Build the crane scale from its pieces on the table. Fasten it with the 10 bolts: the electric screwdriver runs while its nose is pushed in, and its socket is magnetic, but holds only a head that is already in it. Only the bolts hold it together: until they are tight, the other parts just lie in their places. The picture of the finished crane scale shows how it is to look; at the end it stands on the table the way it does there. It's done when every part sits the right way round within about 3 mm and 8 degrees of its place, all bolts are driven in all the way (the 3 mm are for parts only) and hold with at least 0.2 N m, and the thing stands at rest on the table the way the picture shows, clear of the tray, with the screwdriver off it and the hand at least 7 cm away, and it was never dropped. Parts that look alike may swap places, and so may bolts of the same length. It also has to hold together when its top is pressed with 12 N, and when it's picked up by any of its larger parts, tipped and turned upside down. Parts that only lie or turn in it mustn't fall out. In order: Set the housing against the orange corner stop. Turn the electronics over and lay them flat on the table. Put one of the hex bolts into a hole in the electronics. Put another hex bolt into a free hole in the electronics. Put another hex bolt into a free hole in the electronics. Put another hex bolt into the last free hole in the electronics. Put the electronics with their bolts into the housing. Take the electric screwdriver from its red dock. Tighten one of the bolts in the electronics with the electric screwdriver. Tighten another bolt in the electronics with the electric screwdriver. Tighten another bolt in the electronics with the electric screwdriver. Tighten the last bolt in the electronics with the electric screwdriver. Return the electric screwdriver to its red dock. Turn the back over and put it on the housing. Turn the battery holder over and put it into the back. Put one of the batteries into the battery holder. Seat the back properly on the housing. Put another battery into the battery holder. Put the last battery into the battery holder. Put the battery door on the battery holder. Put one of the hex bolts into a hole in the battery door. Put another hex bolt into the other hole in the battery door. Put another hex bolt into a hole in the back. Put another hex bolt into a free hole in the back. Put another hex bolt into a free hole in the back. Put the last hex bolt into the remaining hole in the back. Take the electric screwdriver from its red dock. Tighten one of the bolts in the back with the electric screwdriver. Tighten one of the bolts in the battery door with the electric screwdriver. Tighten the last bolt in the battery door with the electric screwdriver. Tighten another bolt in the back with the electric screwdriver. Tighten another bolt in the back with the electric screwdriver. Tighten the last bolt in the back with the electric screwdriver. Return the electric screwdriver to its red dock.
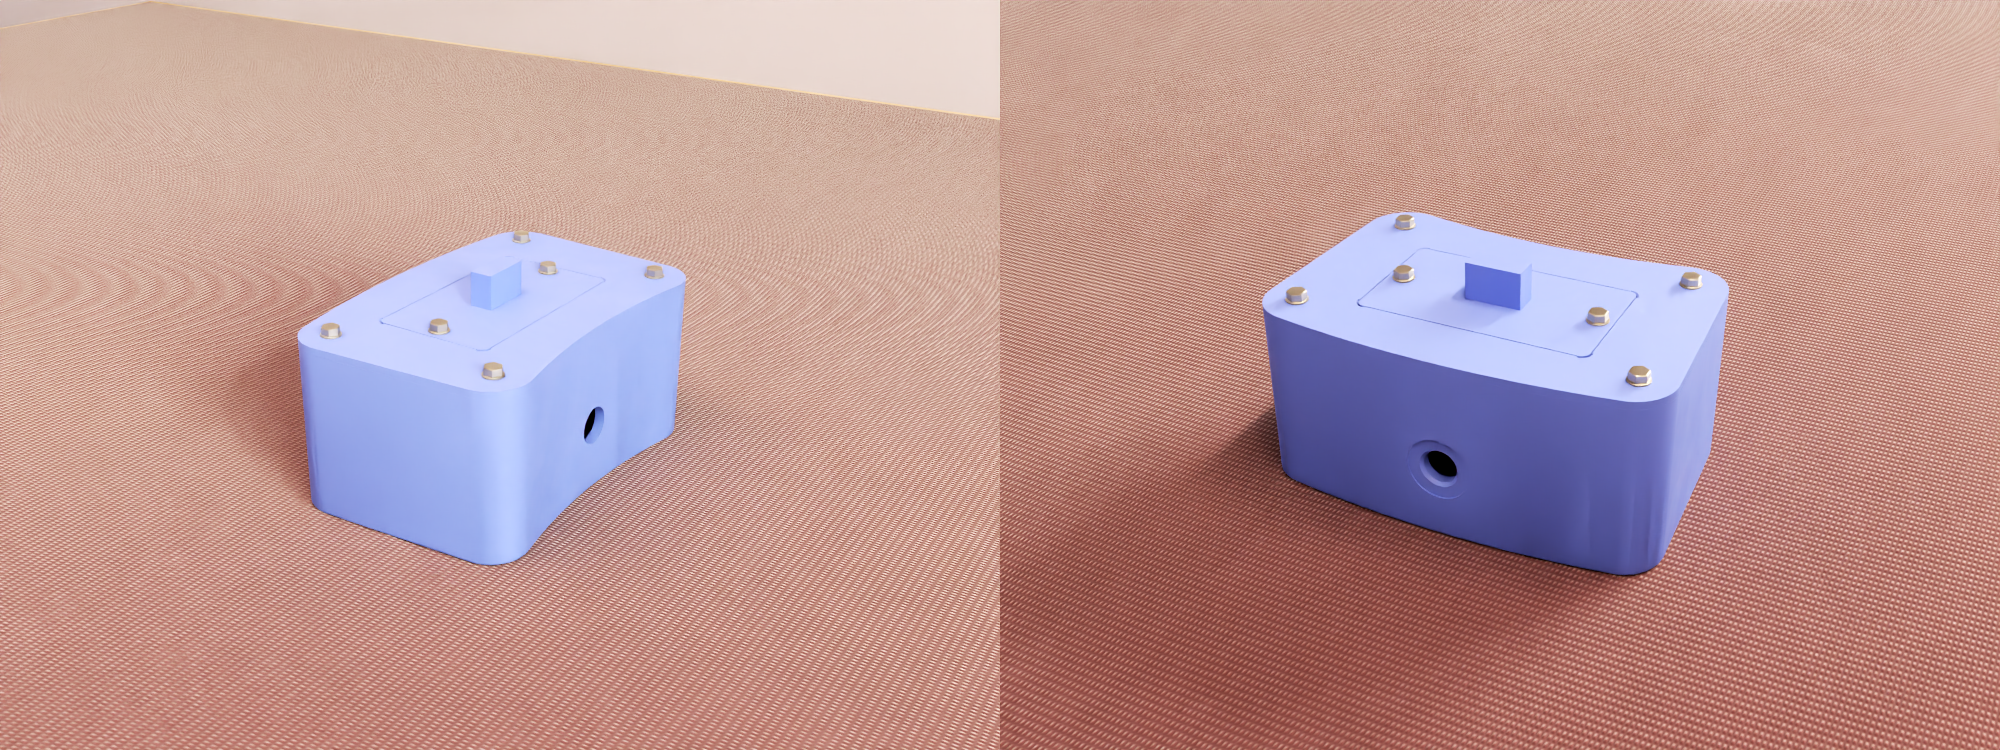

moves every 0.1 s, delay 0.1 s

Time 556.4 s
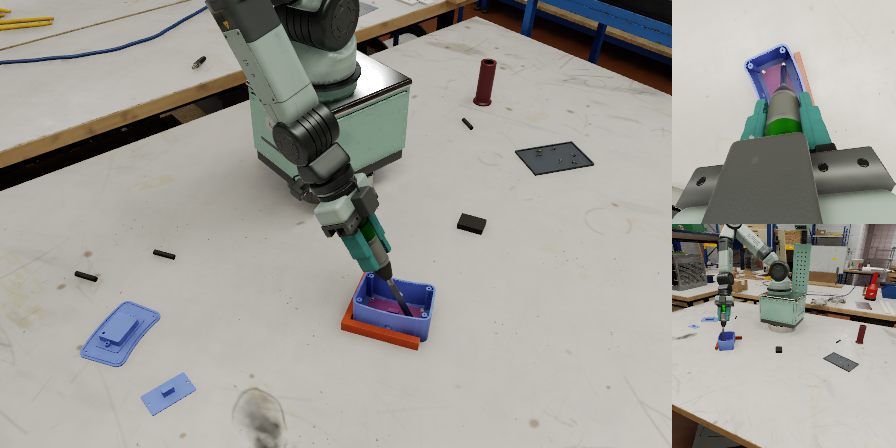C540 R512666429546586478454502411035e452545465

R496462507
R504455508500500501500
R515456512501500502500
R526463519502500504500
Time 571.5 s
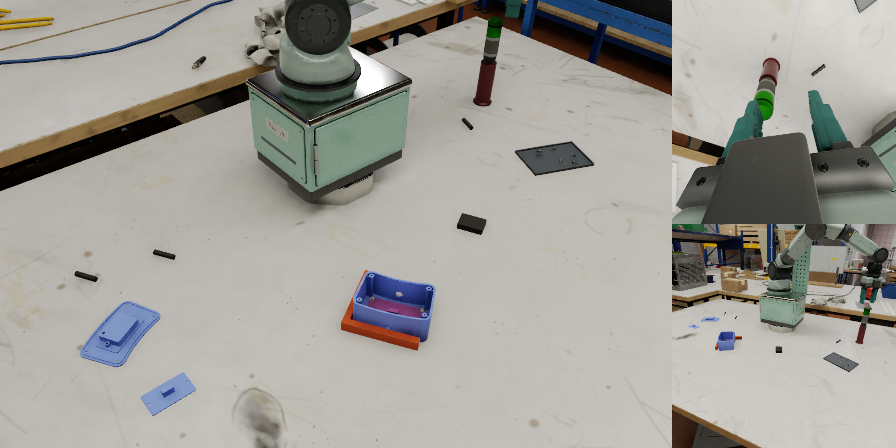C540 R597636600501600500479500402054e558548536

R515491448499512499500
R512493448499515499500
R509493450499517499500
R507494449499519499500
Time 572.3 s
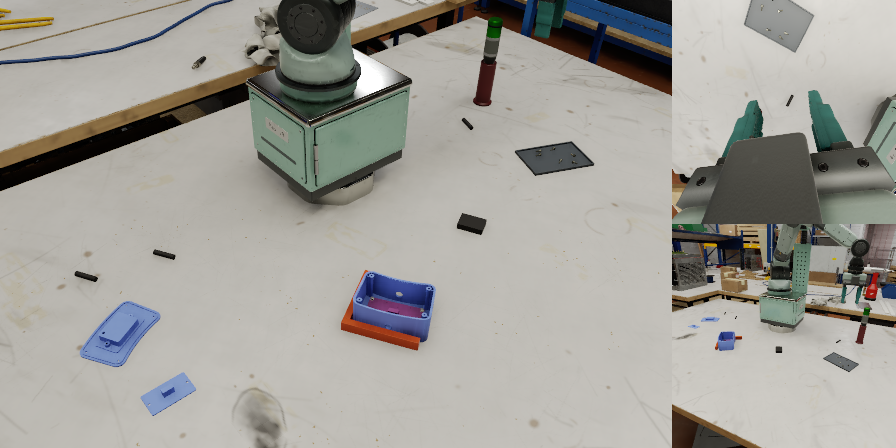C540 R605630558503600497436500423054e547537513

R500498453499519499500
R498496453499520499500
R496495454498520499500
R494496456498519500500
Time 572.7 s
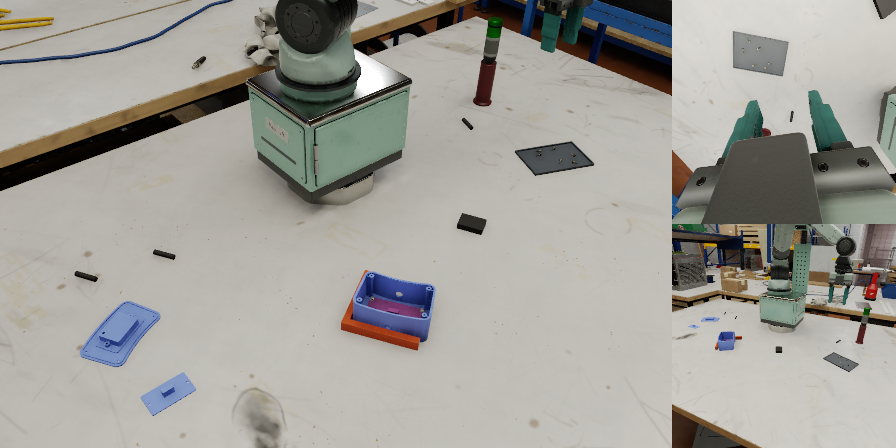C540 R604629538504600495417500444054e540532508

R492497457498519500500
R490499456499519499500
R489500453499520499500e484494489
R488499454498519500500
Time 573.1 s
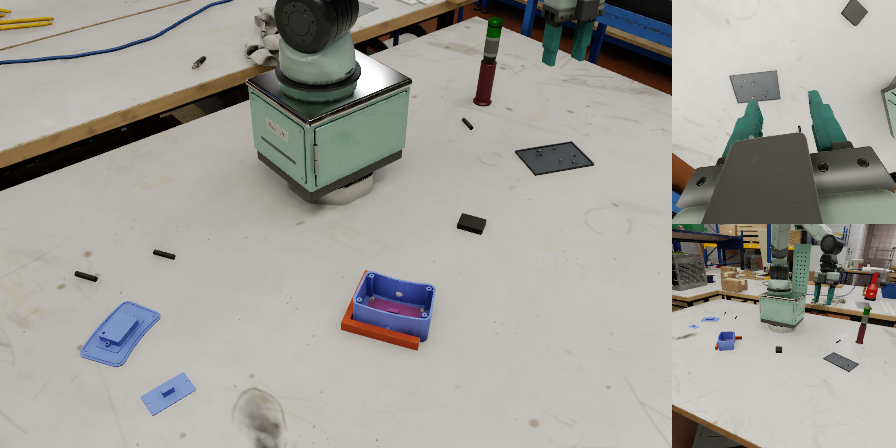C540 R601628520503600492405500470054e533529505

R486498454498519500500
R484498458498519500500
R483499459498520500500
R483500461498519500500
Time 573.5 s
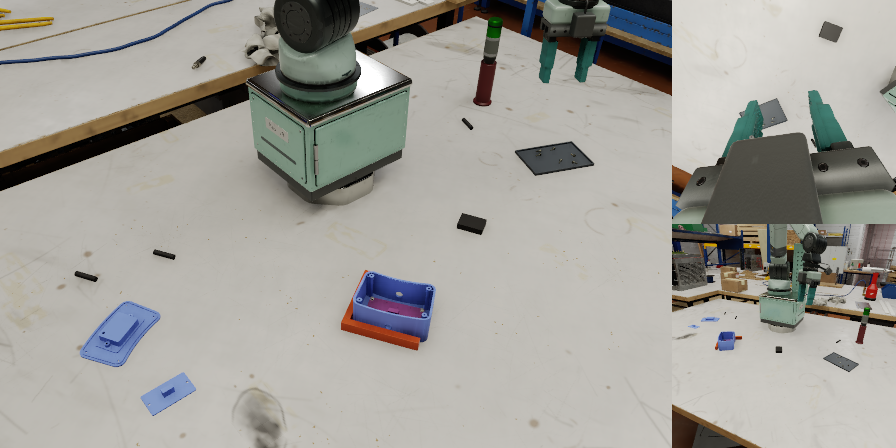C540 R594628501500599489400500498054e526526501

R481501460499519500500
R480499460499519501500
R478498460498520501500e489498492
R477498460498520501500
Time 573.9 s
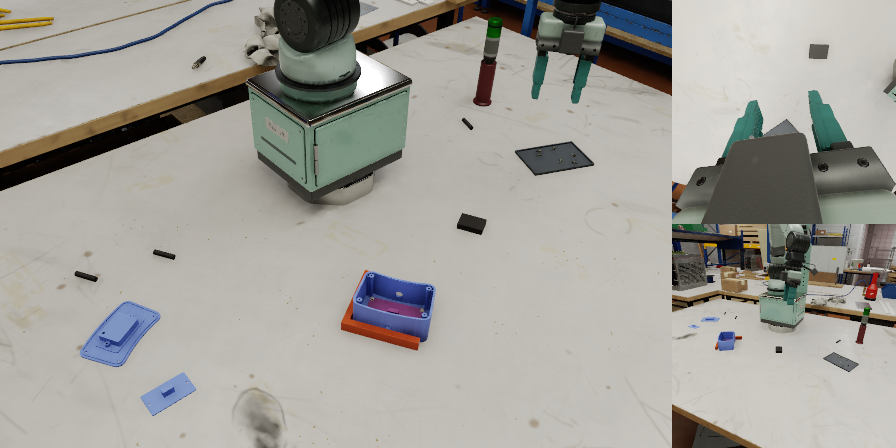C540 R586628484496599488404500526054e521524499

R477500462498519500500
R475501463498519501500
R473502465499518501500
R471502465499519501500
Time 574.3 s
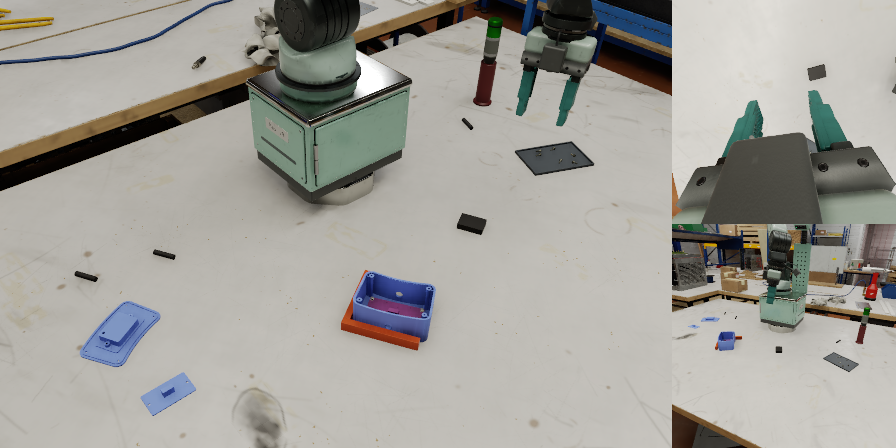C540 R576628468492599487415500553054e517524497

R471502468498519501500
R470502468498520501500
R470502468499519501500
R478501477499513501500
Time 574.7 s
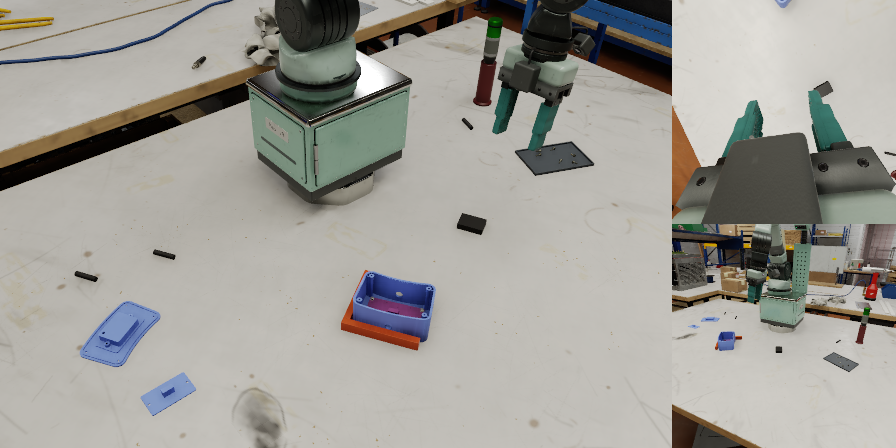C540 R563629454487599488434500575054e514523494

R490501490500506501500
hold
hold
hold
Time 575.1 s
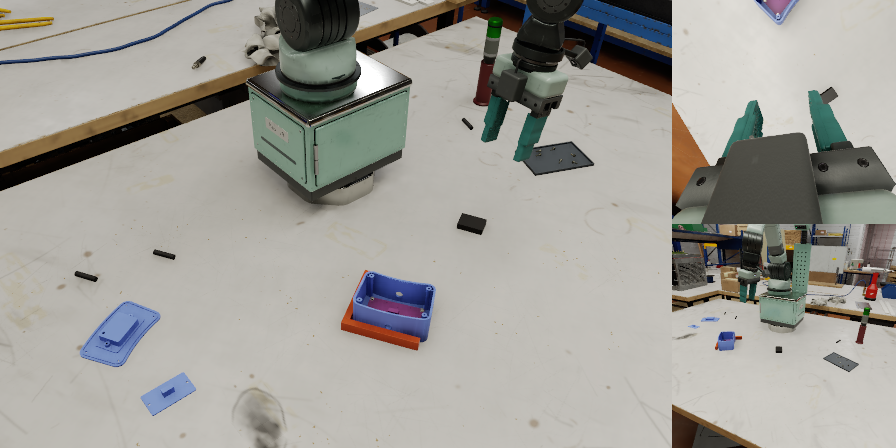C540 R559629449485598490440499580054e513524493

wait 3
R492500493499505500500
R479501481499512501500
R470501472499517501500
R467501470499519501500e491503487
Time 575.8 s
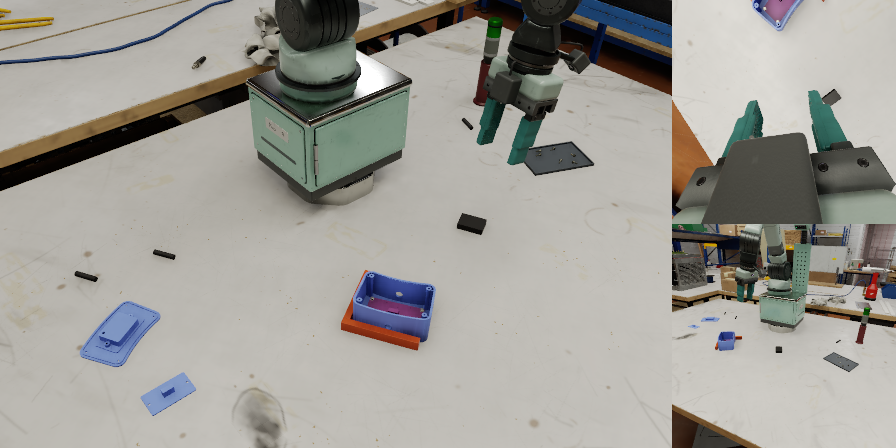C540 R555629446484598490447500585054e512524492

R467500471500520501500
R466500474500520502500
R465501475499519502500
R465504475499519501500
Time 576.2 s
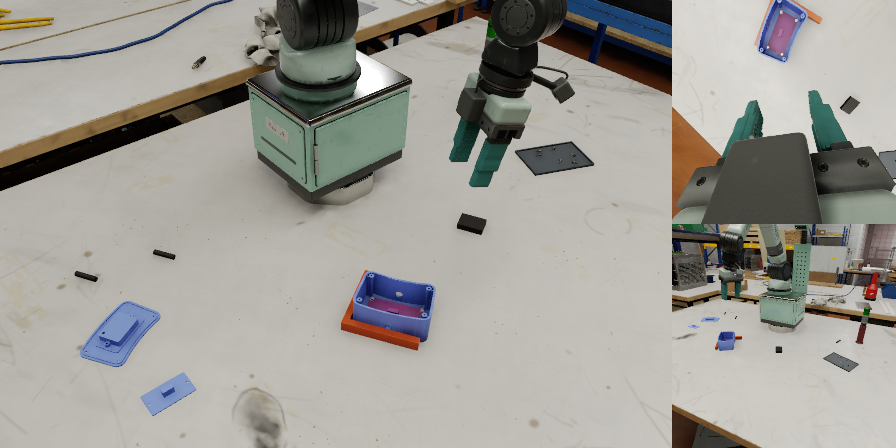C540 R541629434480598495473499596054e509525487

R463504475500519501500
R460504477500519502500
R460505480500519502500
R459506482500519502500
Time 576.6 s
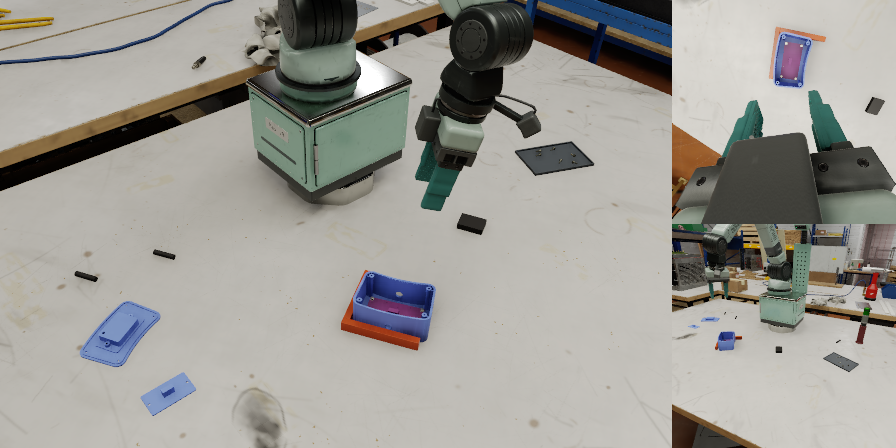C540 R525631423477597501501499600054e506527481

R457506482500520502500
R459507483500519502500e487507484
R459507484500519502500
R460508486500519501500
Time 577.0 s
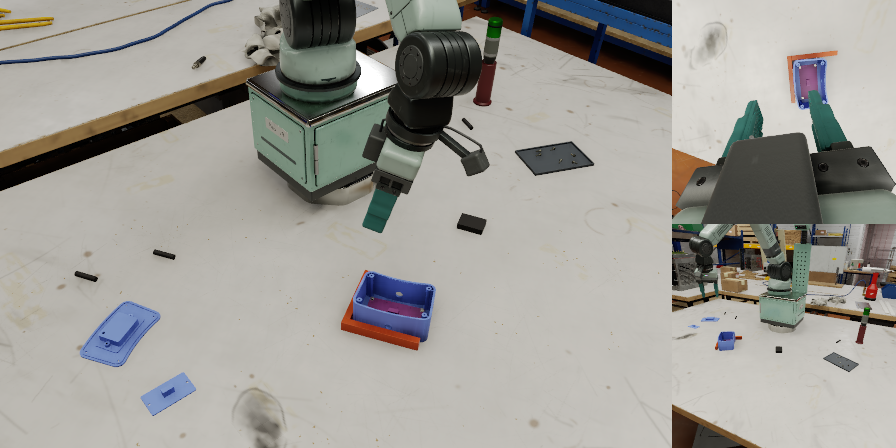C540 R507633416476597508530500595054e502530475

R461507488500519501500
R460506490501519502500
R459506491501519502500
R457507491501519501500
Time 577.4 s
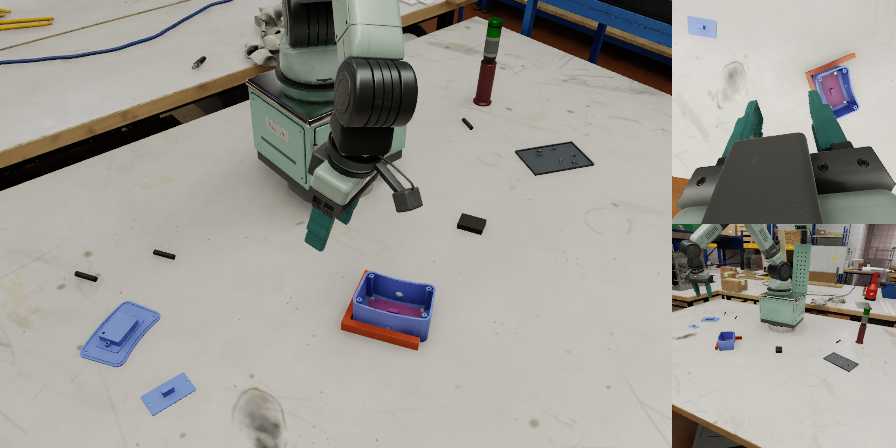C540 R490636410477596516556500583054e497534468

R456509493501519501500
R455510495501519501500
R457510498501519501500
R458509498501520501500e478513487
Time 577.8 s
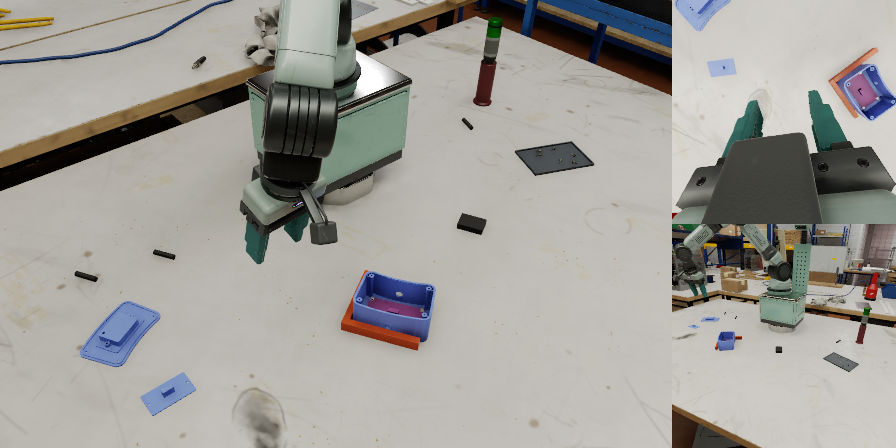C540 R472640407481595523576499564054e490539462

R459510499501520501500
R460511500501519501500
R459512501501519501500
R459513503501519501500
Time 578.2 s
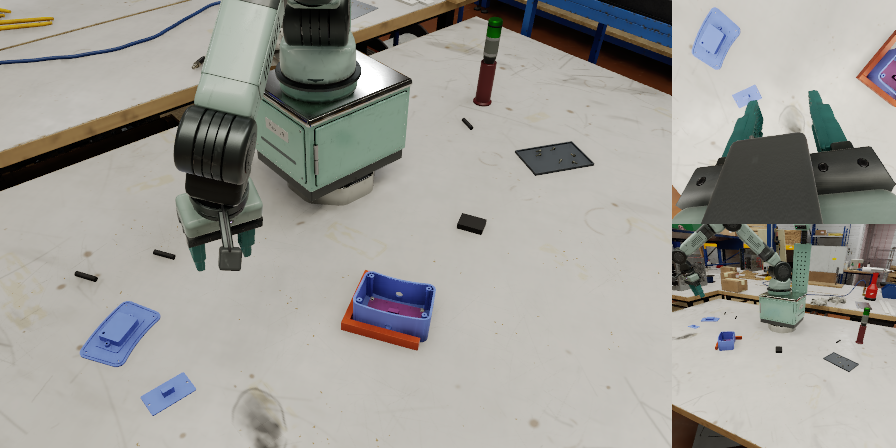C540 R454644407488595529592500540054e481545456

R458515504501519501500
R461516505501519501500
R461518507502519500500
R462519509501519500500
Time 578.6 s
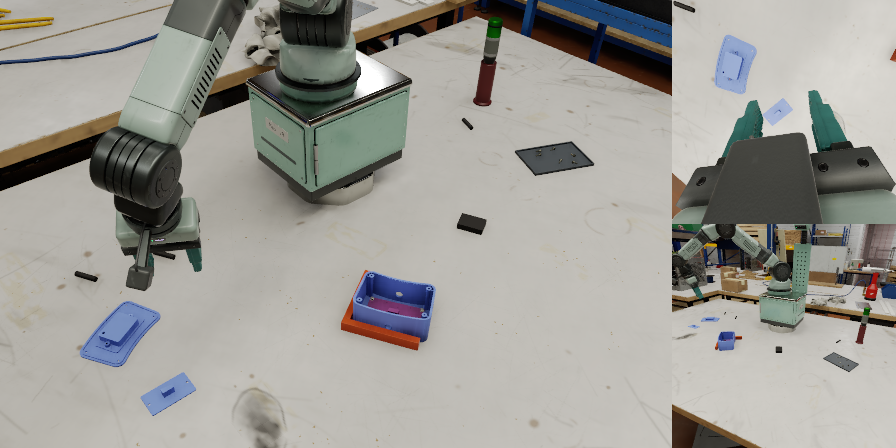C540 R437650408496594534599500512054e472553451

R461523510501518500500
R460528510501517500500e467528495
R463534510501516500500
R465539511501514500500
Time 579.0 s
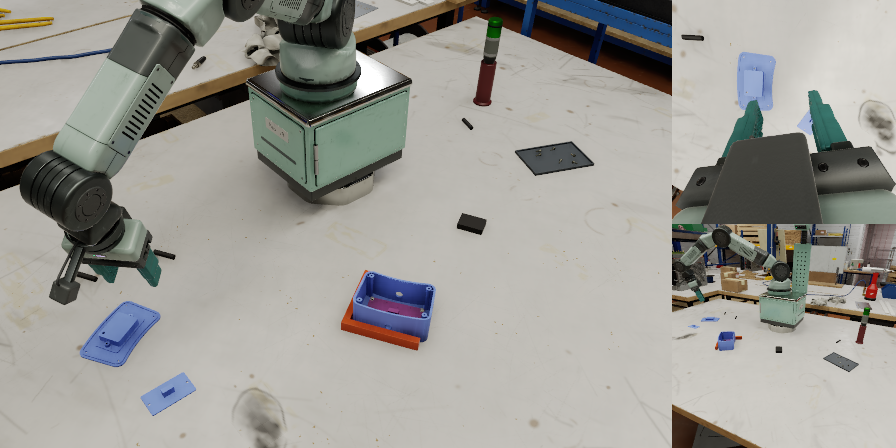C540 R421660412505593535599500485054e459564448

R472541510501511500500
R477545510501509500500
R484544507500506500500
R490539504
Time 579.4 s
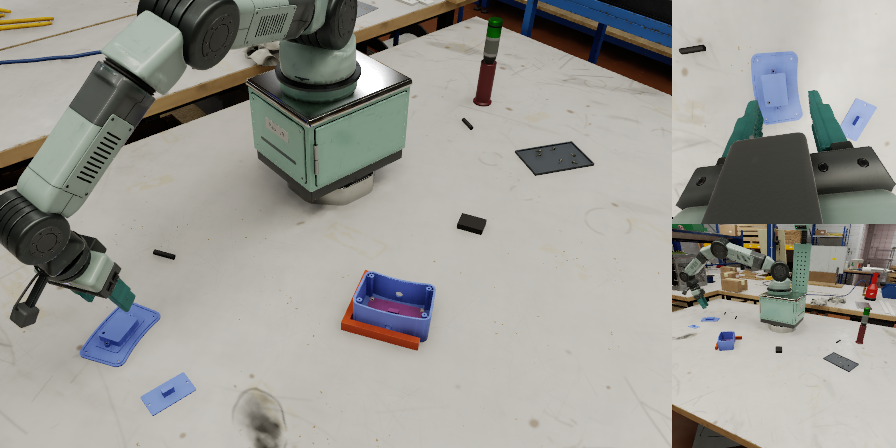C540 R408678417512593536595500468054e448579446

R494528501
R498521501500501500500
R499512500
hold
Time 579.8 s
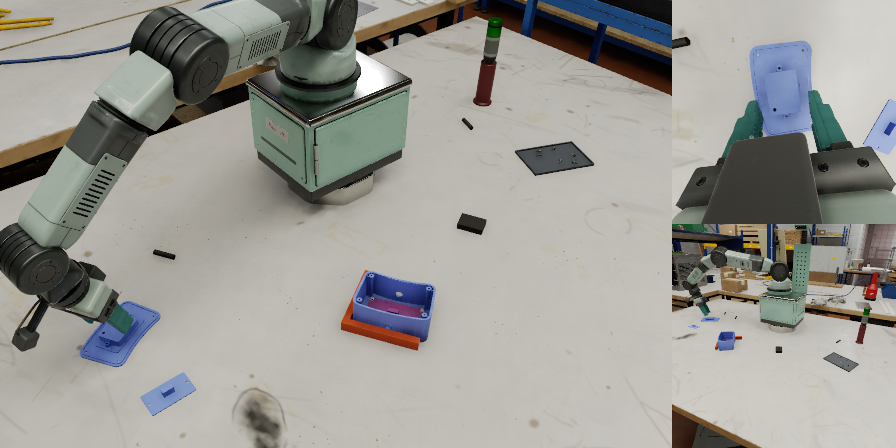C540 R405691418513593535594500465054e444590445

hold
hold
hold
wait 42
R500503500
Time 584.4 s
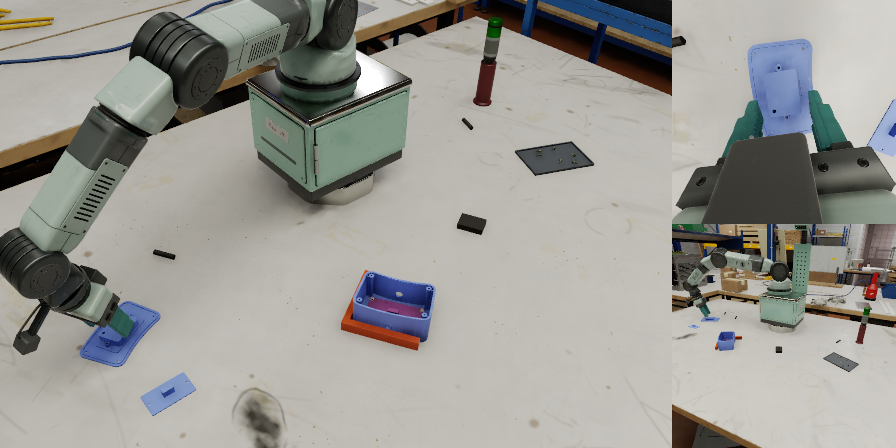C540 R405692418514593535594500465054e444591445

R500507500500501500500
R499509500500502500500
R498508500
R498507500
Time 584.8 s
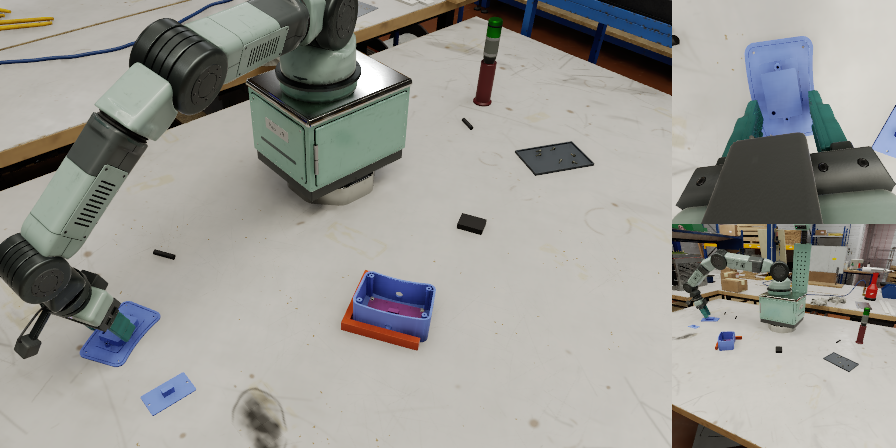C540 R405695418514593535593500463054e443593445

R499507500
R500506500
R500505500
R500504500
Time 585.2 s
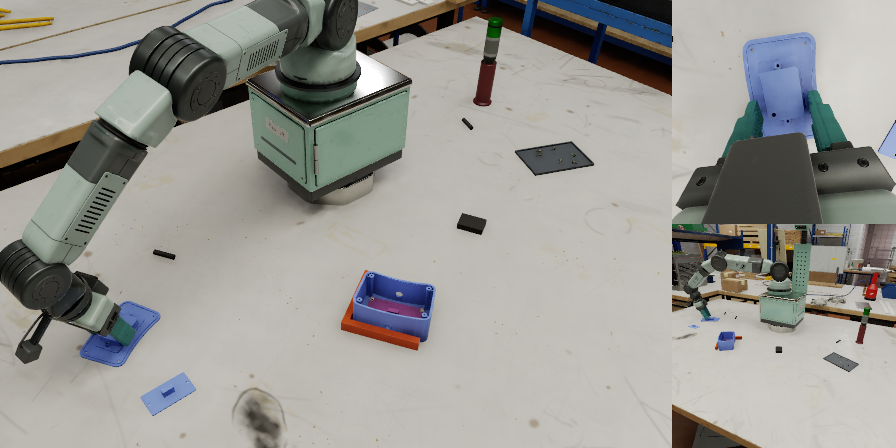C540 R404697418514593535593500463054e443595445

hold
R500501500
R500500500500500500460
R500500500500500500460
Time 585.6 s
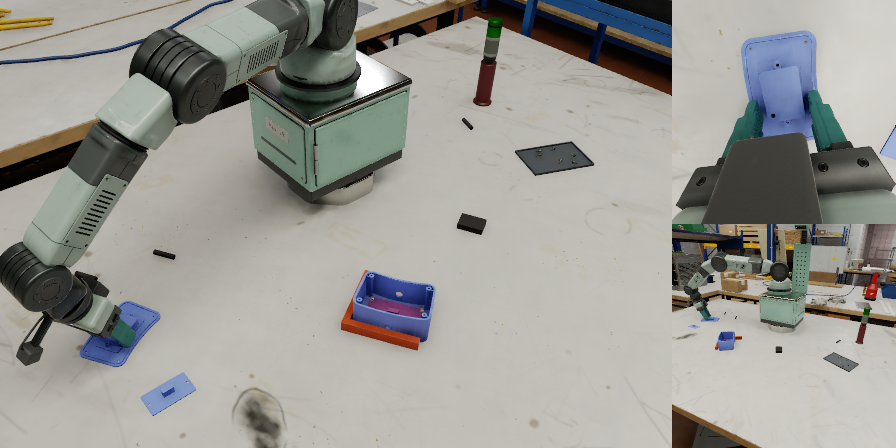C540 R404698418514593535593500463054e442596445

R500500500500500500460
R500500500500500501490
R500500500500500501490
R500500500500500500490
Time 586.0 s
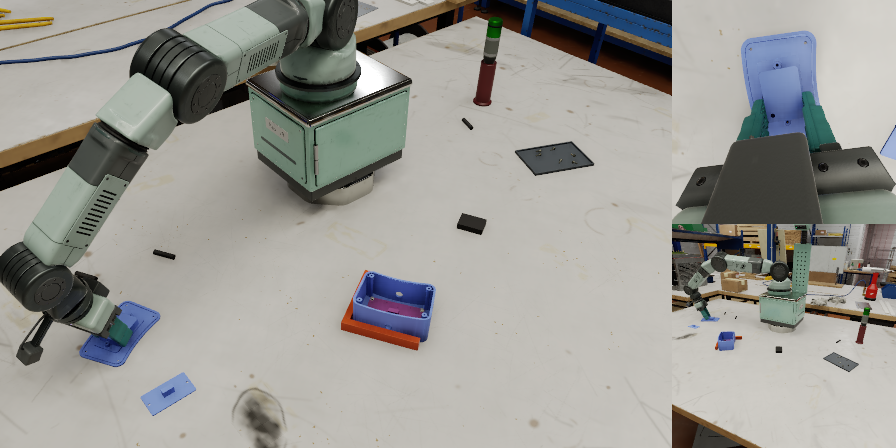C540 R404698418513593535593500463040e443596445

hold
hold
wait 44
R500498500
R500492500
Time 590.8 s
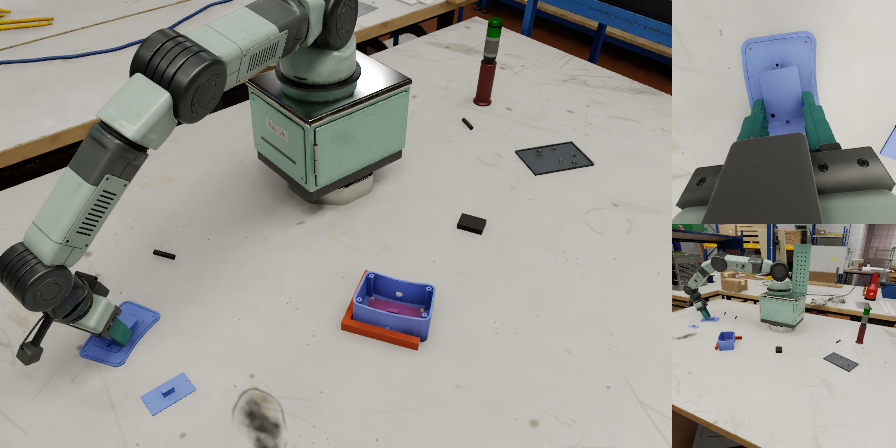C540 R404698418514593535593500463040e443596445

R500482498498498501500e501481503
R502471494495495502500
R505468491492491503500
R507472487490488503500
